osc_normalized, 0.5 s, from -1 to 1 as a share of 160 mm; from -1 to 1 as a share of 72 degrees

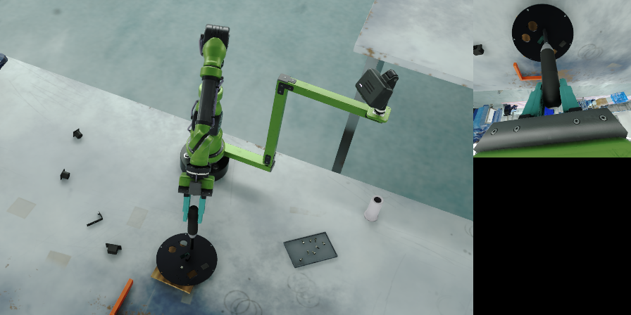R 358 113 962, 57 18 -80, -29 96 1, 31. Camera 1297 494 2383, -64 -19 -75, -37 92 9

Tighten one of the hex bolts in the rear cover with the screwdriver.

[0.003, -0.003, -0.004, 0.000, 0.000, 0.000, 0.99]
